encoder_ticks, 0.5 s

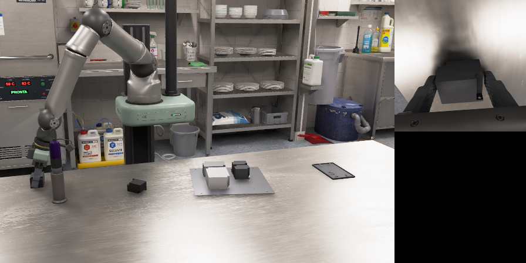R joints 36 57 -19 105 21 9 29, 346 -447 19, -2 -28 -96, 100 -7 0, 67. Torso joints 580. Base. Camera 1757 -334 595, -91 31 -29, 32 95 2
2460,2697,1835,3238,2288,2156,2377,67,580,0,0,2048

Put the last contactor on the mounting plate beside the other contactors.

2211,2796,1663,3331,2398,1913,2482,67,580,0,0,2048
